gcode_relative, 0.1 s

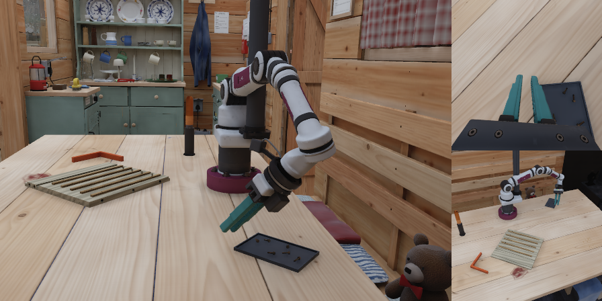R 74 454 820, 55 -34 -76, -75 -61 -27, 16. Camera 188 1221 1149, -13 -97 -22, -99 12 2

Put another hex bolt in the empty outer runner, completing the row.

G91 G1 X-22.1 Y4.0 Z-1.0 A-2.3 B1.4 C5.4 S16.0
